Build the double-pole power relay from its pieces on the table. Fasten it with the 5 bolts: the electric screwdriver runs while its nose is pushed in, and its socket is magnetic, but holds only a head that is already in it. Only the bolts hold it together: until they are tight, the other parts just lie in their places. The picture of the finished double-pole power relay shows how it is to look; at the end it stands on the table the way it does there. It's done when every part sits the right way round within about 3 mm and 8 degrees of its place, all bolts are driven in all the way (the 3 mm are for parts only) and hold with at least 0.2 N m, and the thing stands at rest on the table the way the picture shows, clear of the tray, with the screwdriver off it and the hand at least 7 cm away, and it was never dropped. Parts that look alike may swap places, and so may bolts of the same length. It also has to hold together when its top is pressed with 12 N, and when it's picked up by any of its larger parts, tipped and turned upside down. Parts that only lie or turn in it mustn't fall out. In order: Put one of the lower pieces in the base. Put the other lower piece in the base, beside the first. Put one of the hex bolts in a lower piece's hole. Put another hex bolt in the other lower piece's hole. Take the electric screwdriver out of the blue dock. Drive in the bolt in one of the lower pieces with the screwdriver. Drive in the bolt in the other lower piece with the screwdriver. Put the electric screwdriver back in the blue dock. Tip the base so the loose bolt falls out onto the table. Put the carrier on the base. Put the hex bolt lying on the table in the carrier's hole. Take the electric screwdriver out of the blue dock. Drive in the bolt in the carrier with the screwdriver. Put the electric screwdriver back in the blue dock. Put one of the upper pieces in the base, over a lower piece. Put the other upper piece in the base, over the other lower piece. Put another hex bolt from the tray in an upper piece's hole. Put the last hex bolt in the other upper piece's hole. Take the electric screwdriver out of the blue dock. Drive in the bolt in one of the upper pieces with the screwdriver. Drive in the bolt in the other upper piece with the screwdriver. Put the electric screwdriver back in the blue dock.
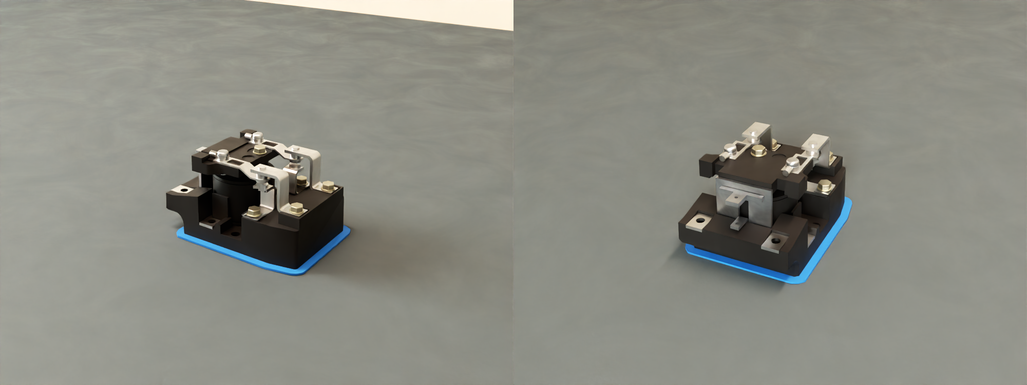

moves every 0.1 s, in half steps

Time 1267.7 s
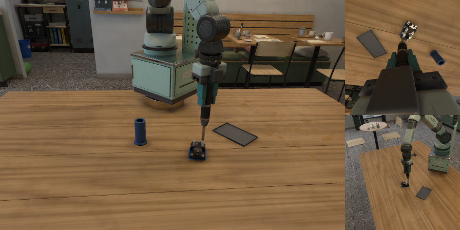C527 R528583434500600501413501450031e489466475

R499508502
hold
hold
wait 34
R500504500
R499498502
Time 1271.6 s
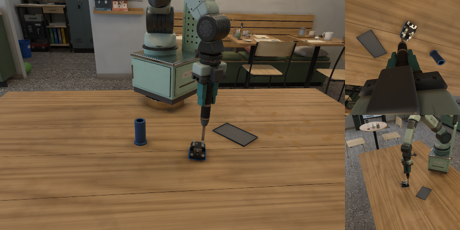C527 R528582434500600501413500450031e489465476

R499496502
R500500500
R508502507496500507500
R517502514491500513500
R527504522484498521500
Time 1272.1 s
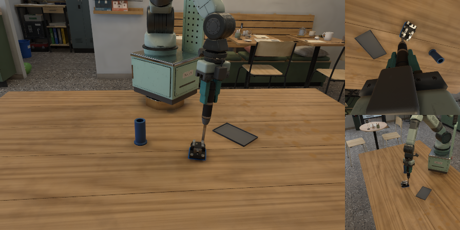C527 R531582436493600495414492451031e494464478

R529508523485500524500
R530508524484500525500
R530510524481500526500
R525512521483500523500
R521512516487500520500
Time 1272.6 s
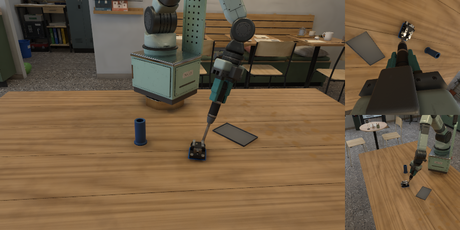C527 R538584442473594479418467454031e516463485

R513508509491500513500
R504502505496500507500
R500496500
R500492500
R503484504
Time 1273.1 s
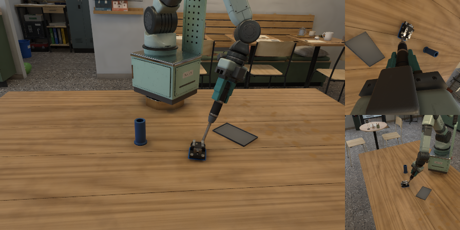C527 R540584444468592476420460455031e521464487

R504476505
R498466499502502496500
R483458489506506489500
R461458479513510480500
R440466472521512470500
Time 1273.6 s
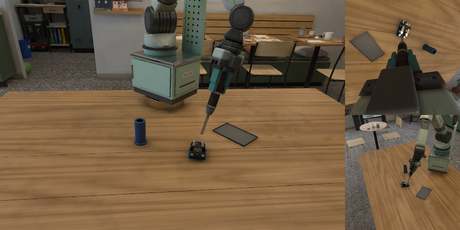C527 R537575442474595482416469456031e511459489

R430476466521516466500
R431484467518516467500
R446498473514512474500
R466512483509506484500
R484514491504504493500
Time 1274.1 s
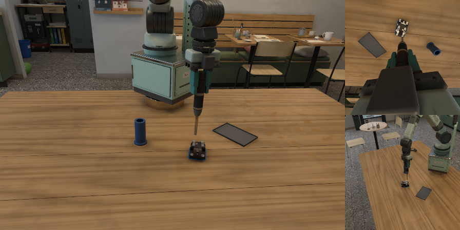C527 R521574434499600500407499464030e489458484

hold
R500500500
R500500500
hold
hold
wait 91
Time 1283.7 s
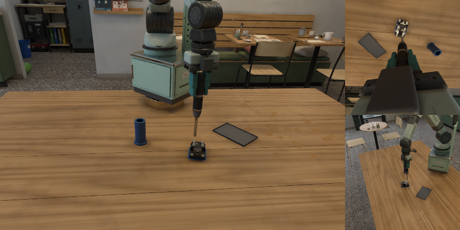C527 R521575434499600500406499465030e489459483

R499502506501510498500
R498506512501522498500
R497508510500528500500
R500508504500532500500
R500508500500532500500
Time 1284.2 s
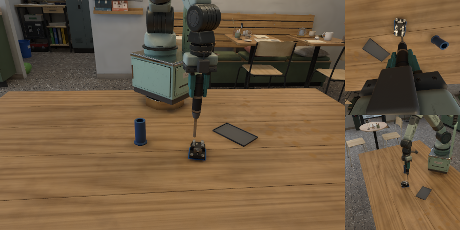C527 R521577436500600500401500487030e490459483

R500508500500532500500
R500506500500532500500
R498506499500532500500
R500504500500522500500
R500504500
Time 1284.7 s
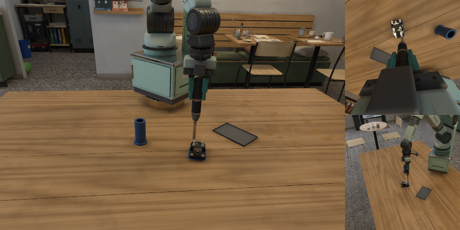C527 R521579436500600500401500512030e493459483

hold
R500500500
hold
hold
R500500500
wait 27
R500500500
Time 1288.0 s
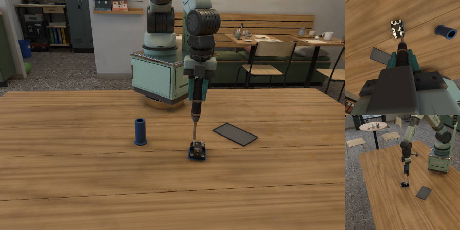C527 R521579436500600500401500511030e493460483

hold
R500502500
R501502498
R500502500
R500502500500502500500
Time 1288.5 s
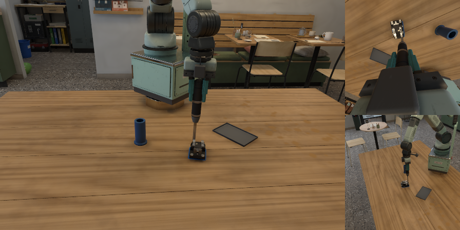C527 R521580436500600500401500511030e493460482

hold
R500500500
R501500498
hold
hold
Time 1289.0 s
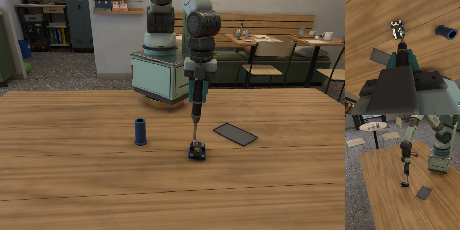C527 R521580435500600500401500512030e494460482

hold
hold
hold
hold
hold
Re508500502
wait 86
R500504500
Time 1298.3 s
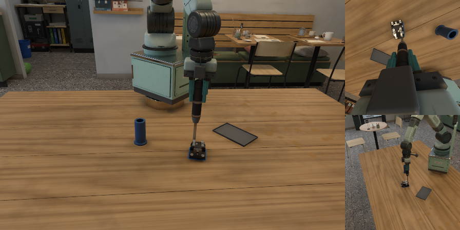C527 R521580435500600500401500512030e495460482

R500506500
R500508500
hold
R500506500
hold
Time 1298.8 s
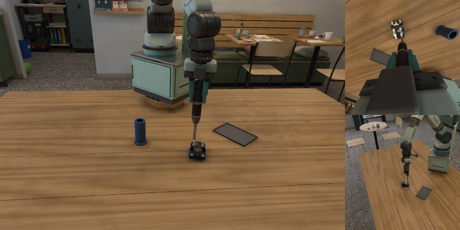C527 R521581435500600500401500512030e495461482

R500508500
hold
hold
R500506500
R500508500
